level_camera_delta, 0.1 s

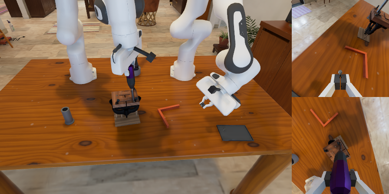R -61 345 603, 6 100 4, -33 6 -94, 32. L 277 530 602, -73 63 -26, -51 -25 82, 2. Camera 669, 1 63 78, 100 -1 0

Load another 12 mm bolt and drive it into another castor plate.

R500499500500500500491 L464493510489504513499
